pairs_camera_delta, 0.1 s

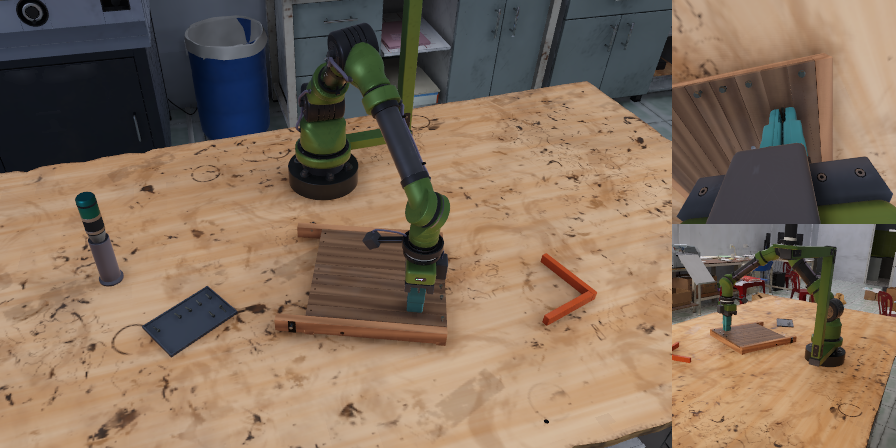R 145 144 1102, -1 77 64, -11 63 -76, 6. Camera 857, 0 -77 -64

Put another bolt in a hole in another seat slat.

position x=+0 y=+0 z=+0 grip=+15
